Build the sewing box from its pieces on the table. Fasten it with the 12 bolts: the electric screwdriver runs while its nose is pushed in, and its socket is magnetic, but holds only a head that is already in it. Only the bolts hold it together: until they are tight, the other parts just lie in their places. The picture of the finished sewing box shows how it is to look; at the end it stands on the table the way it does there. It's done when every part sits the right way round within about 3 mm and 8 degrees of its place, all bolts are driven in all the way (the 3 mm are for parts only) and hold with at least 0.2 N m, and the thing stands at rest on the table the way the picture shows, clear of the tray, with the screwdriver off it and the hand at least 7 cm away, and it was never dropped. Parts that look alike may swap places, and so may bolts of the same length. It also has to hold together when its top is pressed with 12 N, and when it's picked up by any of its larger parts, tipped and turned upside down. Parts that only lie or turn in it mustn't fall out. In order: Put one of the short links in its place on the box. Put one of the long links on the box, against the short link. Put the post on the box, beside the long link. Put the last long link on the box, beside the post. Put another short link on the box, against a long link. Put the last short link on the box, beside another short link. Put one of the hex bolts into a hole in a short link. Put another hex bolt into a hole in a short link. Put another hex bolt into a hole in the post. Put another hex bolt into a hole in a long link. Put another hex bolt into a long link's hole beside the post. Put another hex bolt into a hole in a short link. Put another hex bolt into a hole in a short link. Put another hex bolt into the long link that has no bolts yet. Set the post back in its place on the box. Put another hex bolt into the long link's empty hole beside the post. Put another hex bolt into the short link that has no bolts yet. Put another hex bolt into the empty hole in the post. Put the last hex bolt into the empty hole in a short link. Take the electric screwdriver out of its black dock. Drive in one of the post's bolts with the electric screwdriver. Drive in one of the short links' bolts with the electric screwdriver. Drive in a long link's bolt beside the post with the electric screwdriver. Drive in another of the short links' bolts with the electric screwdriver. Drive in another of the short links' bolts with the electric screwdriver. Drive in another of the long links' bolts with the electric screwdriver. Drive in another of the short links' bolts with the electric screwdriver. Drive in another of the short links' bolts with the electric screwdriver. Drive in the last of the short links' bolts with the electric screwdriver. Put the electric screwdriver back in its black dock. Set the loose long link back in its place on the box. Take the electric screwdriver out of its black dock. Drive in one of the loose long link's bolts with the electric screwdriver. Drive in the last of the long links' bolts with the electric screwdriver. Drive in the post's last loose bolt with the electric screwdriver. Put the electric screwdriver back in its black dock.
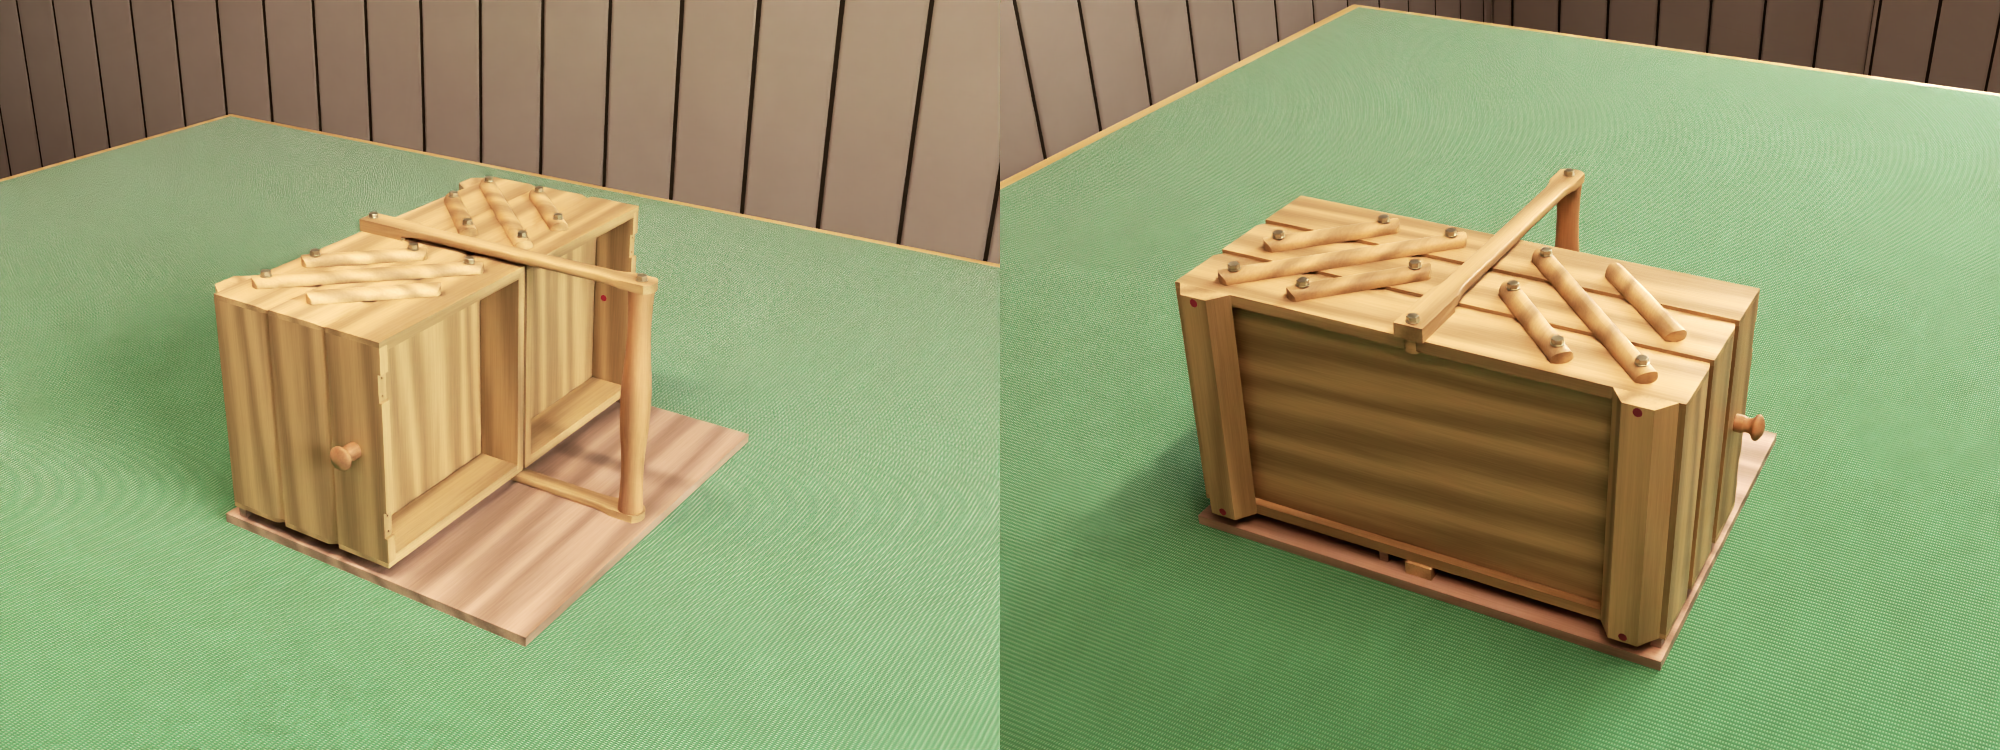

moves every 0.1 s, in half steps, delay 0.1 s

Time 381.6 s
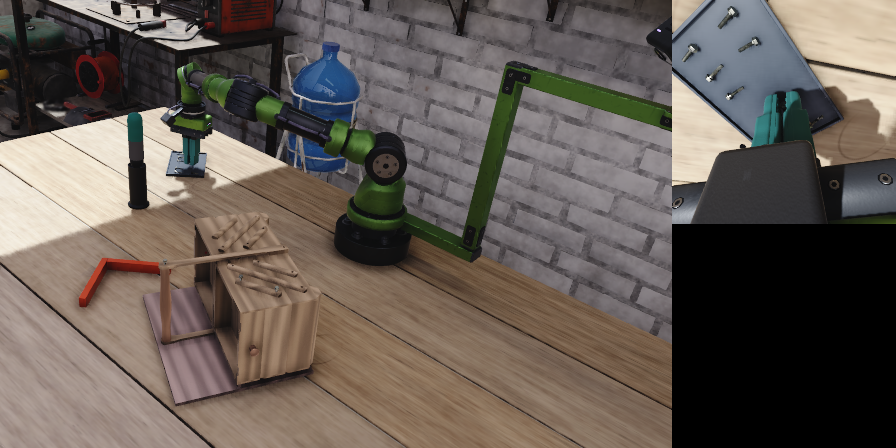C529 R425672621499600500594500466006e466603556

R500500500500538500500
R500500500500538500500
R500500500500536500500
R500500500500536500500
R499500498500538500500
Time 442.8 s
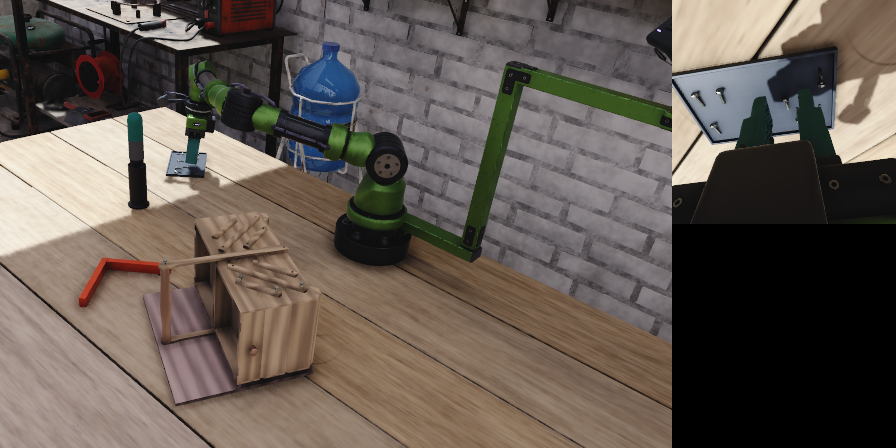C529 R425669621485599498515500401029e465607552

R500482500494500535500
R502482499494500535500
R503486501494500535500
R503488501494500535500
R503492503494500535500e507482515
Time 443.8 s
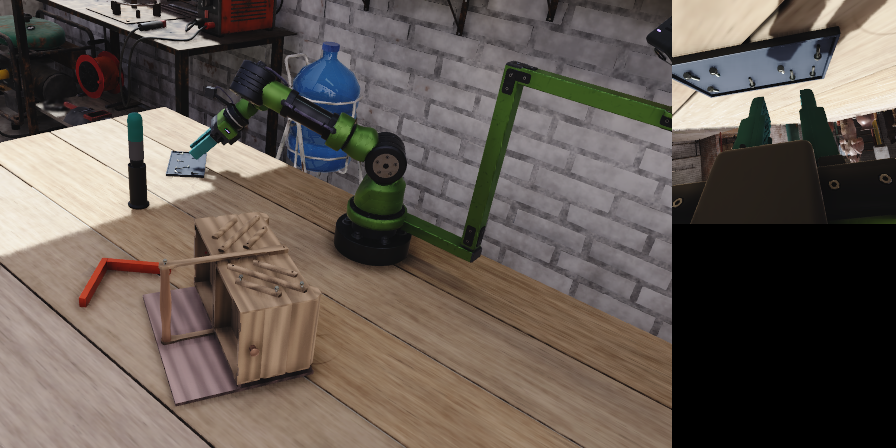C529 R426664621427568488515499401029e469593556

R504508501496500528500e492530521
R503508501497500524500e490536516
R503506501497500518500e493532511
R502504499497500511500
Re497512503
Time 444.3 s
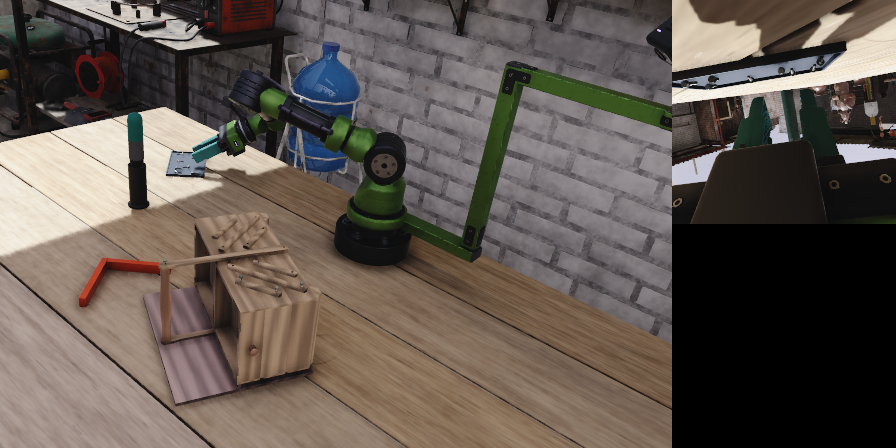C529 R427666621414549487515500401029e468599561

hold
hold
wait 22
R500498500
R505486496
R510468493
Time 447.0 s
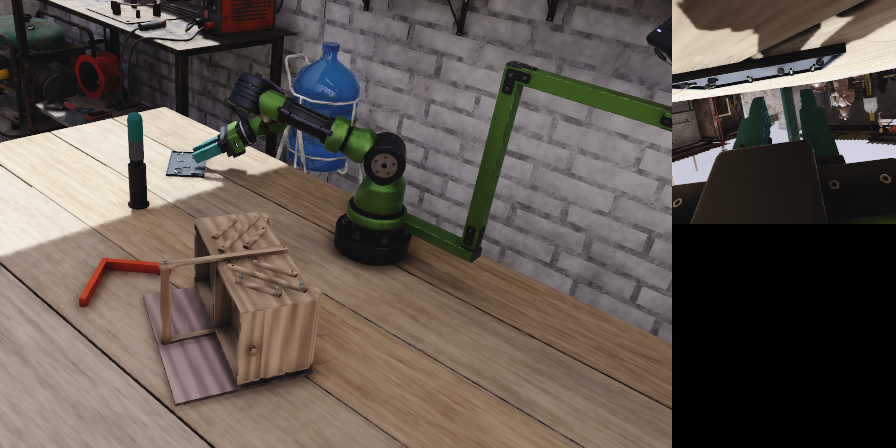C529 R427666621413548487515500401029e467601561

R515444489
R519428486e516448478
R519426486
R517434488
R514450491
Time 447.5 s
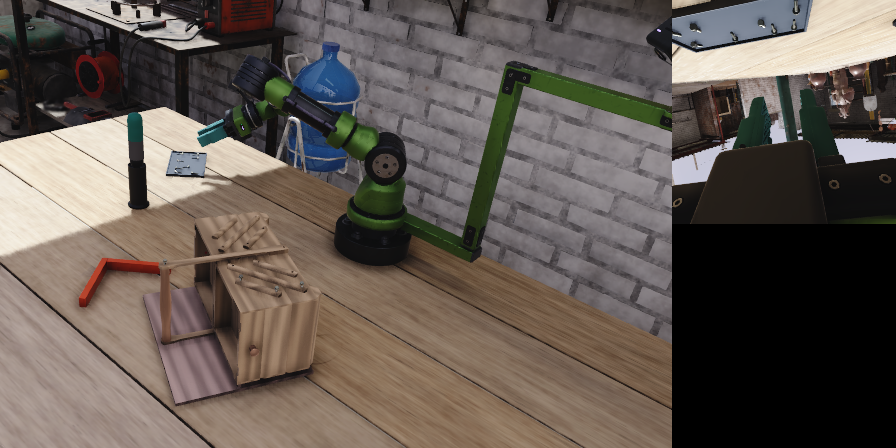C529 R431651618413548487515500401029e471589557

R509468495
R505484496
hold
hold
hold
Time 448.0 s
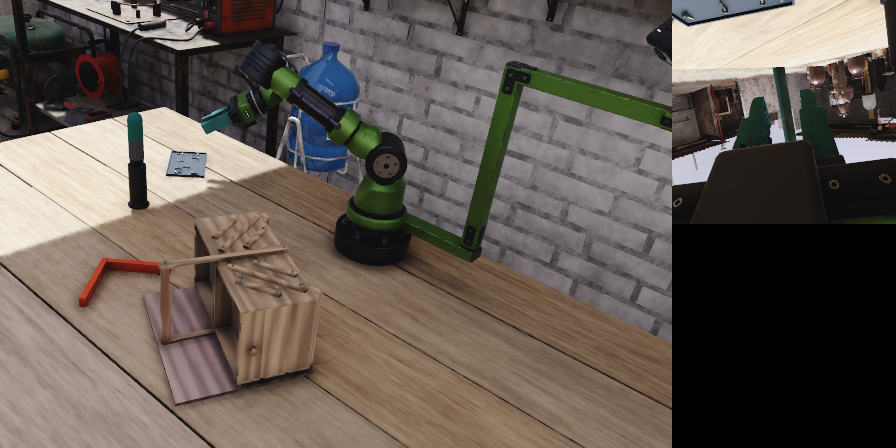C529 R433643617413548487515500401029e474583554

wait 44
R496508501500498500500
R491524505500494500500e490522514
R484546509502492499500
R475568514501488497500
R471576515499488498500e478568536
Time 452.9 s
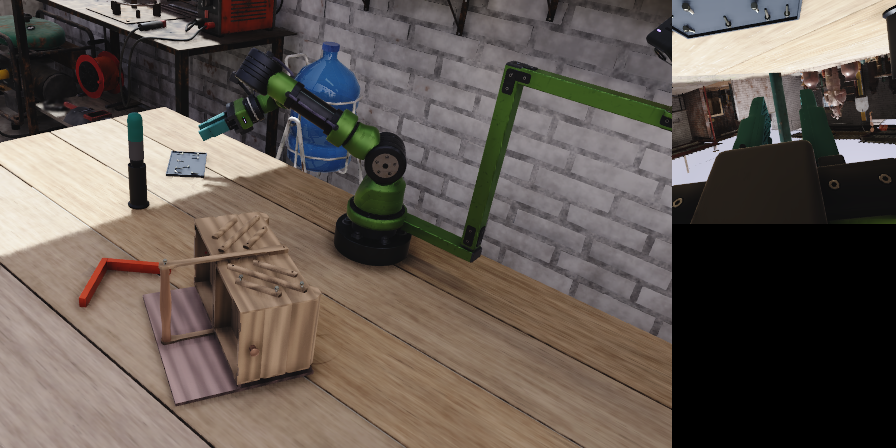C529 R430650618414549483520500402029e472588557

R473570513500490500500e474586525
R478556509499492503500e479580513
R483538505e488560508
R490520503501498502500
hold
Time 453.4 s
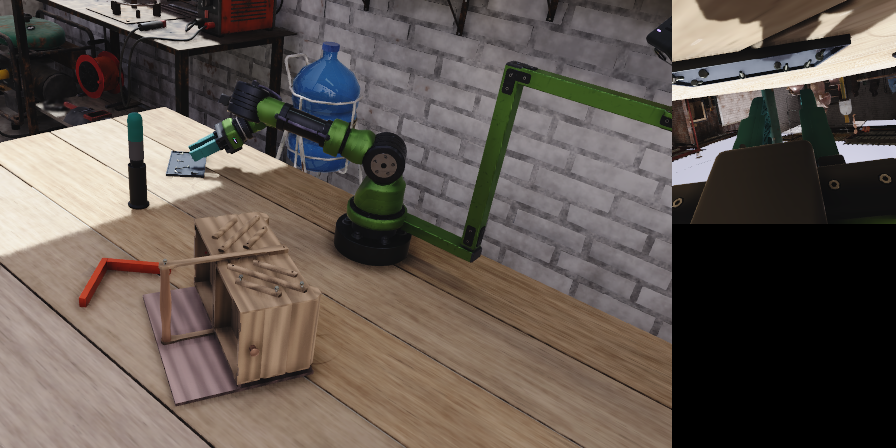C529 R424665621416548476527499404029e467606564

R501500502500500500500
R500500500
hold
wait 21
R500502500500500500483
R496510499500504500500
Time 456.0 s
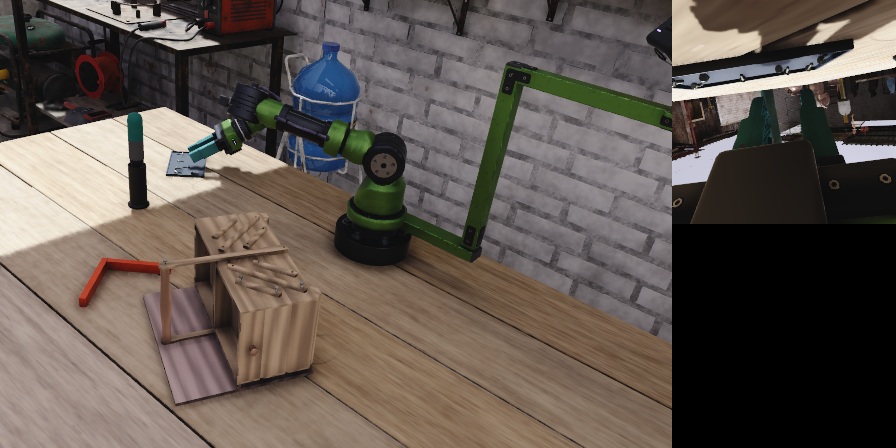C529 R424666621416548475528500404029e466607564

R491518499500510500500e492520481
R491522497500510500500
R492520496500506500500
R495514497
R495512497500502500500
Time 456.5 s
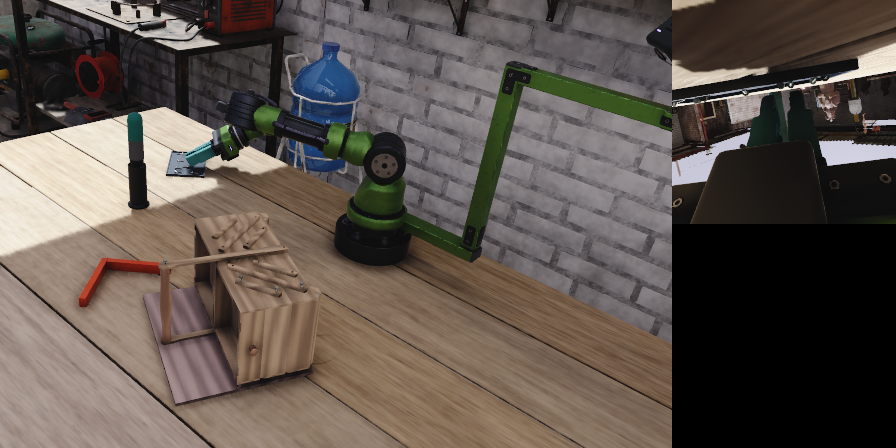C529 R422670620415548480522499403012e465611561

R494510500
R496508499
R498504501
hold
R500502500500500500488
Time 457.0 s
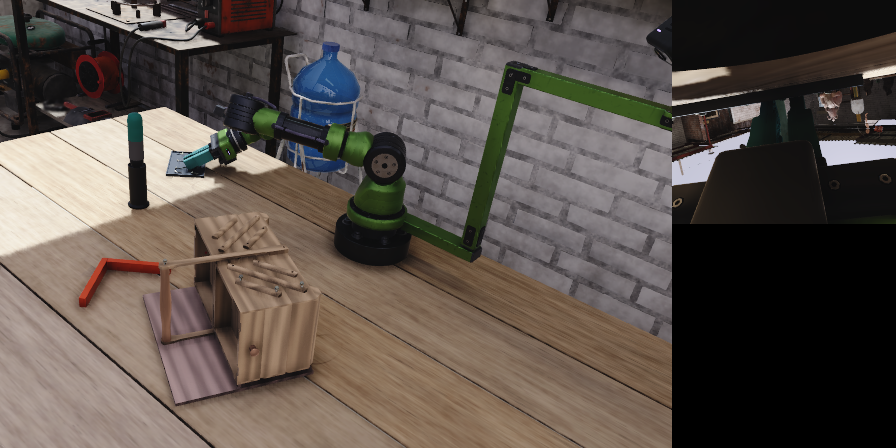C529 R421672620414548481521500402012e465612561

hold
hold
hold
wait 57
R502500499
R501486497
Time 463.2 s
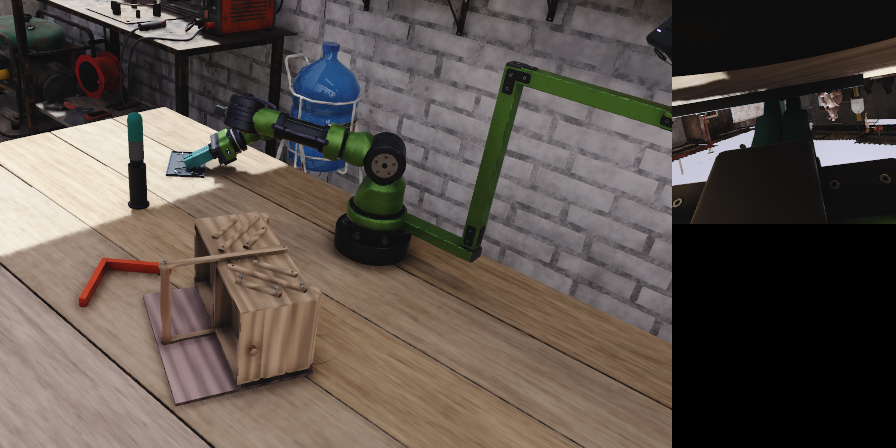C529 R421672620414547481521500402006e465612561

R502466493499498498500
R504454467501488496500e502466479
R510454438501476491500
R515458422502468487500
R518460417504464486500
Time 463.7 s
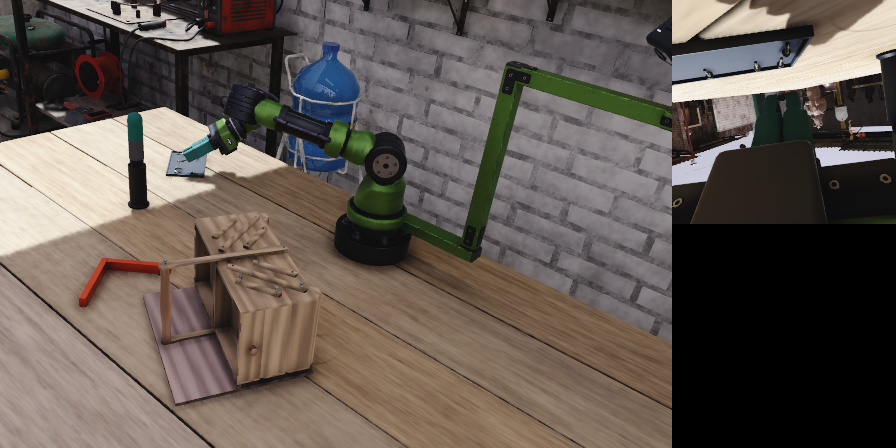C529 R423663611419552472532499405006e465605556

R518462415505462488500
R519464414505462490500
R521466418505462490500e520448464
R519468421506462492500
R521468426506462494500
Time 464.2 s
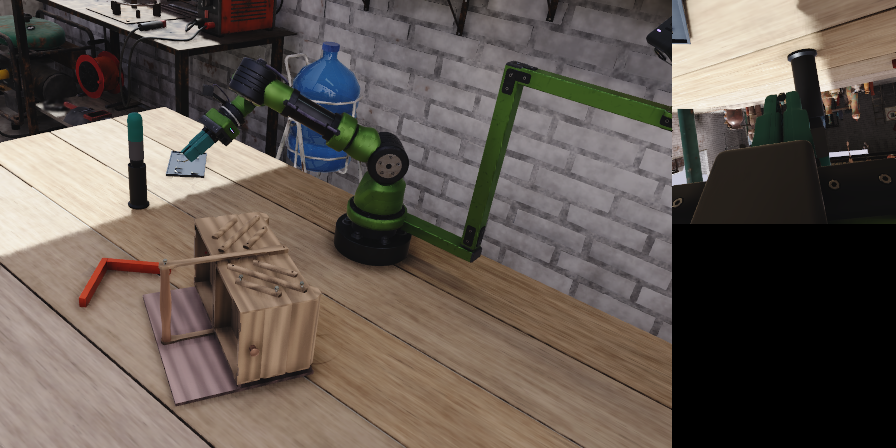C529 R428653589438561451561499421006e470590546

R524466430506462494500
R524466430507462496500
R524468428507462496500
R525472432508462498500
R524472436508462500500
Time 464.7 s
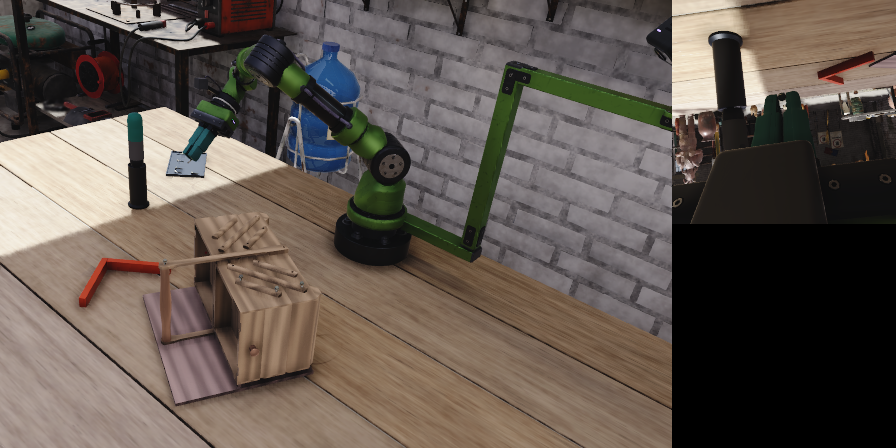C529 R434644570460567438584501446006e478576538

R521472439508462500500e531470472
R521472439508462500500
R521470441509462501500
R520470443509462503500
R521472445509464503500
